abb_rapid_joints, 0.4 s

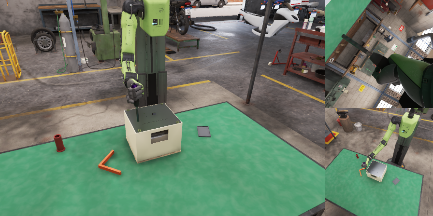R joints 30 11 65 -1 -79, 760 -310 405, 75 -66 3, 66 75 7, 0, tips 35 64 102, 20 38 67, 6 37 66, -9 35 61. Torso joints 907. Base. Camera 1622 -400 846, -83 24 -49, 28 96 1
MoveAbsJ [29.6,10.5,64.7,-1.4,-78.8], vmax, fine, tool0;
g_MoveTo 0.0;
Set_thumb [35.0,64.2,102.3];
Set_index [20.2,38.4,66.6];
Set_middle [5.5,37.2,66.4];
Set_ring [-9.4,34.5,60.5];
Set_torso [907.4];
Set_base [0.0,0.0,0.0];

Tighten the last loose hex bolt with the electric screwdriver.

MoveAbsJ [32.9,8.8,57.3,-3.5,-81.5], vmax, fine, tool0;
Set_thumb [34.1,64.9,101.7];
Set_index [21.1,46.5,56.9];
Set_middle [5.5,45.2,60.6];
Set_ring [-10.4,43.5,52.5];
